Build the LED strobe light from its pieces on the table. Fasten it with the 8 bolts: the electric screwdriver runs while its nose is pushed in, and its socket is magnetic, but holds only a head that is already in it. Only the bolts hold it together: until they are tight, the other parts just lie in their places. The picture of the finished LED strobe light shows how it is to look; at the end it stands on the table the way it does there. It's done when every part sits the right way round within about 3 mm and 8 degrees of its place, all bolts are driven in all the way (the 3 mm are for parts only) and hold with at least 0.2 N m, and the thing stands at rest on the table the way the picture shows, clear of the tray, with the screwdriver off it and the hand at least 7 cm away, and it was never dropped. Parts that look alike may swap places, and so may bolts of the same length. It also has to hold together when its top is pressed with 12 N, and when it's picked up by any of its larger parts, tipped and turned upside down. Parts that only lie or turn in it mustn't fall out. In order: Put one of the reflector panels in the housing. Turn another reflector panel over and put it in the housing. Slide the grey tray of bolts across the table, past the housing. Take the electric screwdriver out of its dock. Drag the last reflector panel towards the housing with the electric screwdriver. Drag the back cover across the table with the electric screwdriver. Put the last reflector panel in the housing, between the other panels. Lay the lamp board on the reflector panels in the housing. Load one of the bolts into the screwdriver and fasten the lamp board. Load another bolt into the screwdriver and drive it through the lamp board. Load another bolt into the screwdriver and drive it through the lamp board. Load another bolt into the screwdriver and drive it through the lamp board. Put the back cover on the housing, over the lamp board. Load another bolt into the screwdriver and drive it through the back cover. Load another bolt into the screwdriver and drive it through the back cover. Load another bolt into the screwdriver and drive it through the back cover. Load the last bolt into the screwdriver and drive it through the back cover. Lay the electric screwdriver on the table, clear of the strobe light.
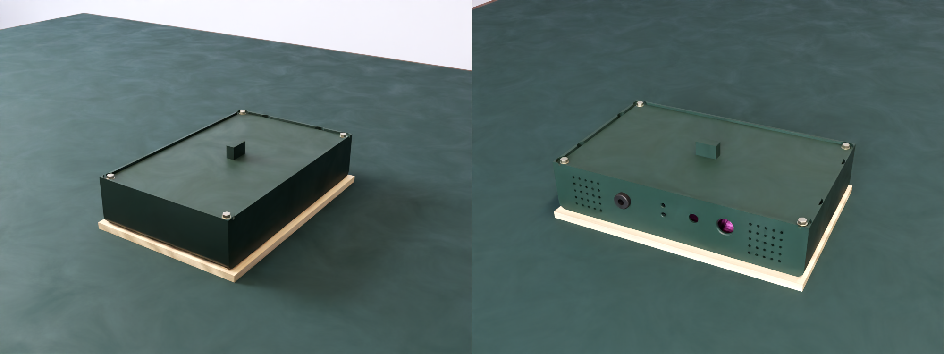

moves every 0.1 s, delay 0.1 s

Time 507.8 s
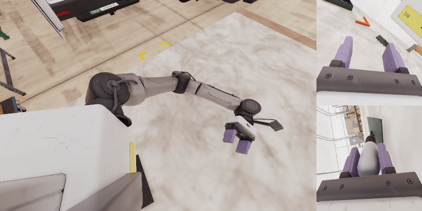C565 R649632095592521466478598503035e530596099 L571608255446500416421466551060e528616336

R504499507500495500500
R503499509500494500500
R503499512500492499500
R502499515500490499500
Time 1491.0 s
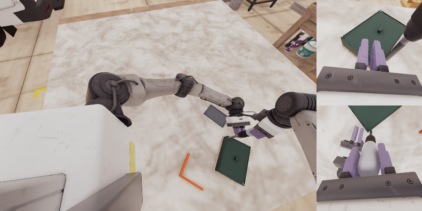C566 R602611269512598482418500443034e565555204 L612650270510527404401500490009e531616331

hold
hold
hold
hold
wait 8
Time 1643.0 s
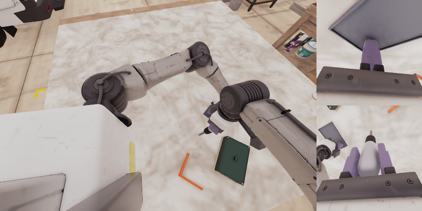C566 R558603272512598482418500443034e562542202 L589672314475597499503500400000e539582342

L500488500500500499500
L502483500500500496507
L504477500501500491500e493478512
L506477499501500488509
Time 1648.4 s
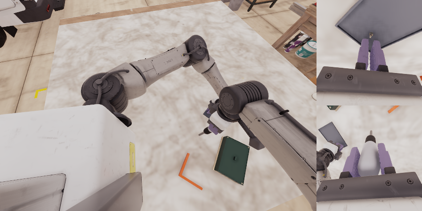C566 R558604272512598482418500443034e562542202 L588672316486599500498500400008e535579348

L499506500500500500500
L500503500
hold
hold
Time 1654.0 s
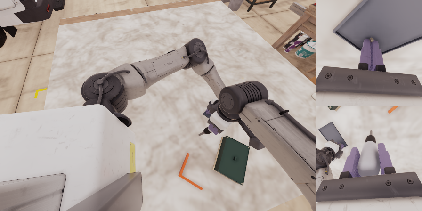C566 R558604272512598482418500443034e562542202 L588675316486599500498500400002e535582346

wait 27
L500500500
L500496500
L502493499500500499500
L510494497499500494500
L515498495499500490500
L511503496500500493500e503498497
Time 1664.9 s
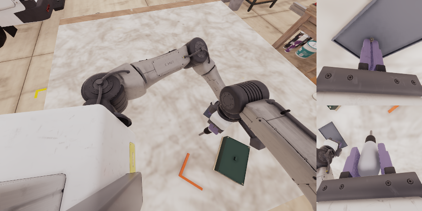C565 R558604272512598482418500443034e562542202 L593675314497600500497500400002e536581346

hold
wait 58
R501498501 L500497500
R503497503 L500492500
R506494507 L499484499497502498500
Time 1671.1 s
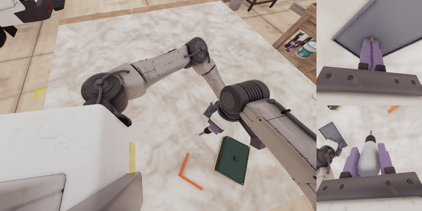C566 R558603272512598482418500443034e562542202 L592674314497600500497500400002e536580346

R511491512 L496478497493507494500
R515490517 L493480495489512488500
R518491520 L490487493485516484500
R515498517 L488493491482519481500
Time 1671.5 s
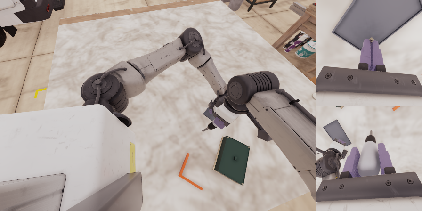C566 R563600278512598482418500443034e561542205 L590666313509599488484489402002e530576353

R509508510 L487495490481520480500
R503511503 L487495490481520480500
R501507500 L487495490481520481500
R500503499 L487495491482520481500
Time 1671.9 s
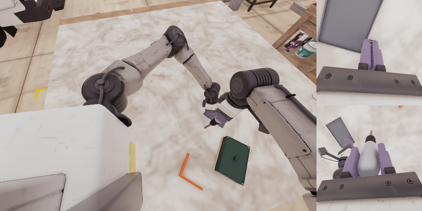C566 R566603281512598482418500443034e560545210 L585664309528586457451474417002e515581365

L487495492482519481500
L487494492482519481500
L486494491481519481500
L485493491481520480500
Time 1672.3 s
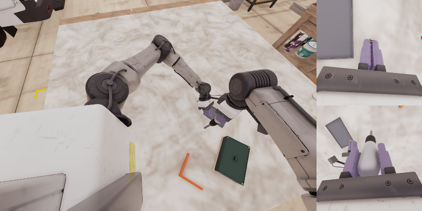C566 R566604281512598482418500443034e560546210 L579661305532559425420474446002e498597370

L485493492480520480500
L485493491480520480500
L485494488481519481500
L487495481484517484500
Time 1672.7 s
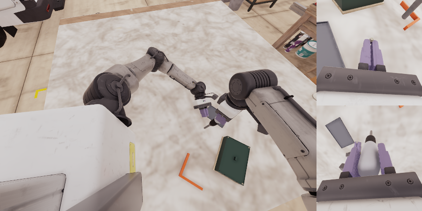C566 R566604281512598482418500443034e560546210 L572658301520527406403490477002e493610367

L492499468489512488500
L497502461493507493500
L500503463e512511488
L502502473
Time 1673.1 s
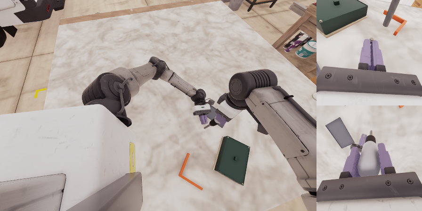C566 R566604281512598482418500443034e560546210 L570658289511514402401499489002e495617362

L502501487
L501501496
L500500500500501500500
hold
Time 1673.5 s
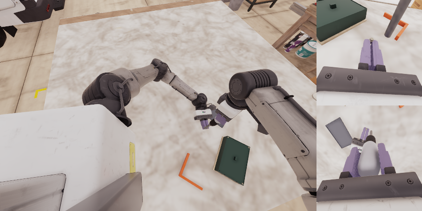C566 R566603281512598482418500443034e560546210 L570658283511514402401499489002e498618359

hold
hold
L500500500
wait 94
R503499501
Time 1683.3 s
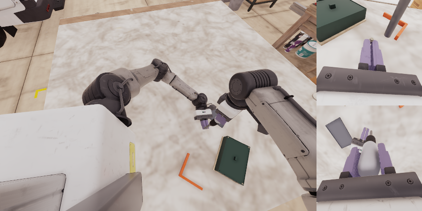C566 R566604281512598482418500443034e560546210 L570658283510514401401499490002e498618359

R507500501
R510502501
R512503501
R510503501
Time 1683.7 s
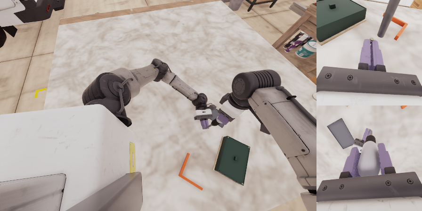C566 R570604282512598482418500443034e561547210 L570658283510514401401499490002e498618359

R505503501
R501503501e499499502
R500503500
R500502500
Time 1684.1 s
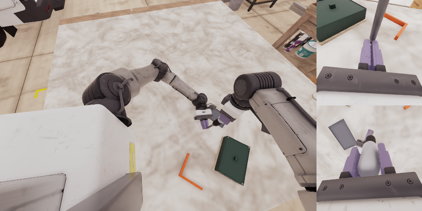C566 R572606282512598482418500443034e561548211 L570658283510514401401499490002e498618359

R501502500
R501502500500494500500
R501502501500484500500 L501498500
R501501501500476500500
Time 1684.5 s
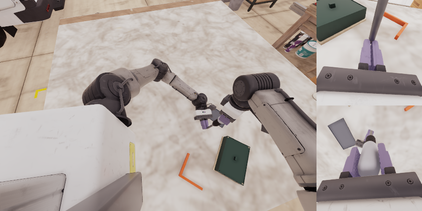C566 R572607282513598483422500438034e561548210 L570658283510515402401499490002e498618359

R500501501500473500500
R500500500500473500500e503498493
R500500501500474500500
R501500501500474500500
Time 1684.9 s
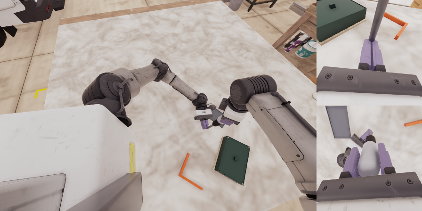C566 R572607282520598490456500410034e562548207 L571658283510515402401499490001e499618359

R501501501500473500500
R500500501500473500500e503500491
R500500501500474500500
R500500501500474500500
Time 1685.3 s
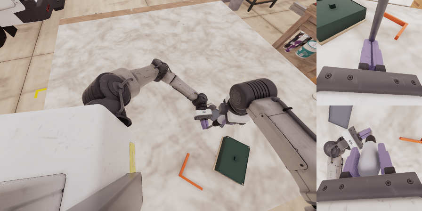C566 R573607283522598497489500401034e563548205 L571658283510514402401499490001e498618359

R500500501500474501500
R500501501500473501500e504502491
R500501501500473500500
R500501501500480500500 L500499500
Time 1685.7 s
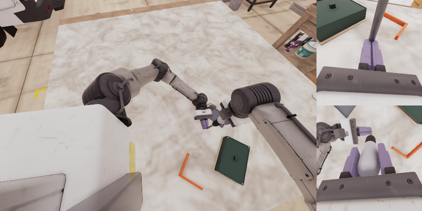C566 R573607284520598506529500404034e565550201 L571659283510515402401499490001e498619359

R500501500500490501500
hold
hold
hold
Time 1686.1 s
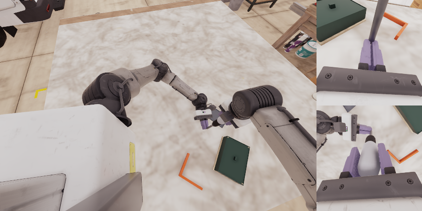C566 R573608284519598509542500409034e565551199 L570659283510515402400499490002e498618359

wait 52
L500499500500500500514
L500499500500500500507
R500501501
hold
L500499500
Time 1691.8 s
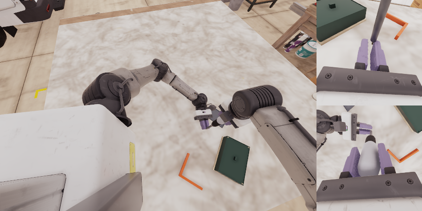C566 R572608284518598508542500409034e565551200 L570659283510515402401499490015e498618359

R500500500501500499500
R500499500
R500497500
R500494500
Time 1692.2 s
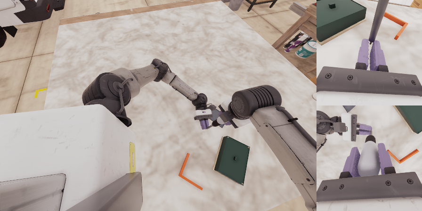C566 R573608284519598509541500409034e565550199 L570658283510515402400499490008e498618359

R500490500
R500488500
R501490500
hold
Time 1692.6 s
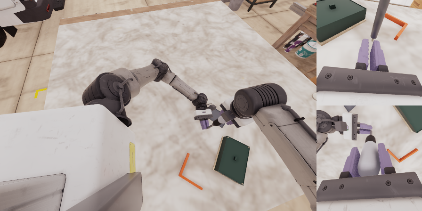C566 R572604284519598509542500409034e565549199 L570658283510514402400499490008e498618359

R500498500
hold
hold
hold
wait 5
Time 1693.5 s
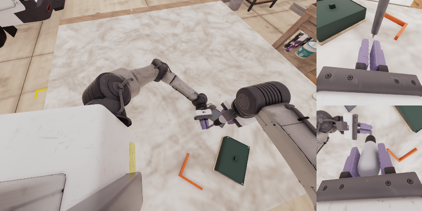C566 R573604284519598509541500409034e565549199 L570658283510515402400499490008e498618359

hold
hold
hold
hold
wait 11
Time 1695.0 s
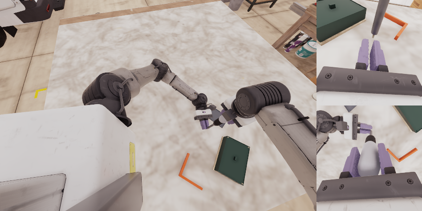C566 R573604284519598509541500409034e565549199 L570658283510515402401499490008e498618359

hold
hold
hold
hold
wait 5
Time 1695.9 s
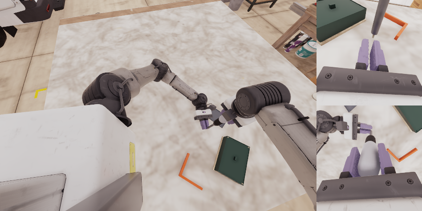C566 R573604284519598509541500409034e565549199 L570658283510515402401499490008e498618359

hold
hold
R501499497500502500500
R502499492500506500500
R505500483500513500500
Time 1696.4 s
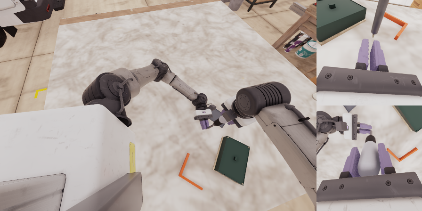C566 R573604283519598509539500408034e565549199 L570658283510515402401499490008e498618359

R508501474500519500500e503493482
R509501467500524500500 L503499497502499500500
R510501462500528500500 L506498492504499500500
R511502461500530500500 L511496484509500501500
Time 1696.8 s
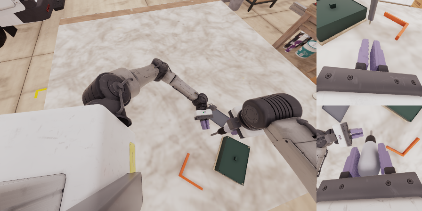C566 R576604271521598503510501401034e567546191 L571658282511516402401499489008e499618359

R511502461499530500500e502494474 L517494477514501502500
R511502460499530500500 L522492471518500501500
R511502460500530500500 L525492466521500501500
R510502459500530500500e501496470 L526491464522500502500
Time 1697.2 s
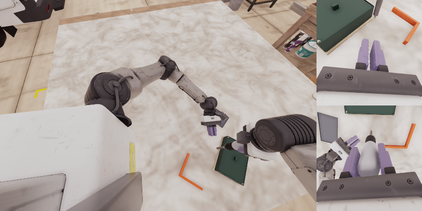C565 R580605253520598493466500406034e568544179 L578655272510538408401500489008e508612358

R510502458500530500500 L526490465522500502500
R510502459500529500500 L526489466522500502500
R510504461500528501500e498500472 L524491467521500502500
R508508471500522501500 L521492472518499502500
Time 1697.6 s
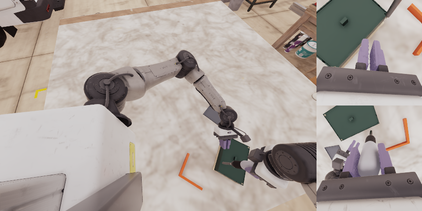C566 R584607234514598484425500434034e568544163 L591651255507568427400500490008e535593344

R505514484500513500500 L515493479515499502500
R501514495500506500500 L509495488510500501500e519478479
R499508499 L503497494
L501499498501500500500
